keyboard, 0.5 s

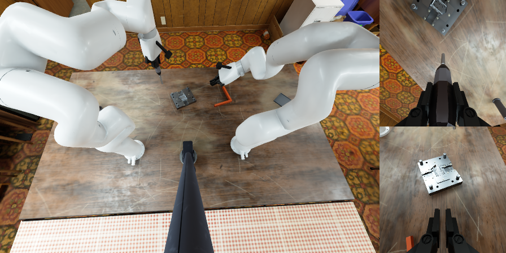R 152 632 543, -77 64 -4, -5 0 100, 8. L -183 505 570, -4 100 4, -46 1 -89, 29. Camera 782, 0 93 36, 100 0 0

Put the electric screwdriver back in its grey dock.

L> a112 r16 w1 q16 x29
